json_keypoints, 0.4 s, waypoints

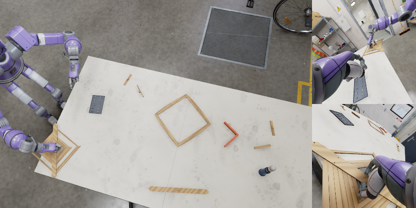R 638 -258 1, -1 -2 -100, 74 68 -2, 15, tips 17 26 106, 17 68 107, 7 45 63, -10 44 55. L 500 192 164, 11 -18 -98, -52 83 -21, 0, tips 32 -78 95, 29 -110 122, 6 -40 64, -10 -38 59. Base. Camera 1501 -149 1689, -25 31 -92, 82 57 -3
{"right": {"points": [639.5, -255.7, 121.0, 625.1, -270.1, 1.5, 650.8, -246.5, 0.6], "thumb": [17.1, 26.4, 106.1], "index": [17.2, 68.0, 107.3], "middle": [6.5, 44.8, 62.7], "ring": [-10.1, 43.6, 55.4]}, "left": {"points": [486.1, 213.1, 281.2, 494.5, 200.2, 161.8, 504.9, 183.6, 166.0], "thumb": [32.4, -77.7, 94.6], "index": [28.6, -109.9, 121.7], "middle": [5.5, -40.5, 63.6], "ring": [-10.0, -37.9, 59.0]}, "base": [0.0, 0.0, 0.000]}

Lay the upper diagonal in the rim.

{"right": {"points": [638.6, -255.1, 143.0, 629.4, -264.6, 23.3, 644.1, -251.1, 22.8], "thumb": [18.1, 32.9, 103.8], "index": [18.2, 60.6, 104.9], "middle": [6.3, 44.8, 62.6], "ring": [-10.1, 43.0, 55.7]}, "left": {"points": [486.2, 212.9, 281.1, 494.7, 199.9, 161.7, 505.1, 183.4, 165.9], "thumb": [32.4, -78.1, 95.1], "index": [28.8, -109.0, 121.5], "middle": [5.5, -40.5, 63.5], "ring": [-10.0, -38.0, 58.9]}}
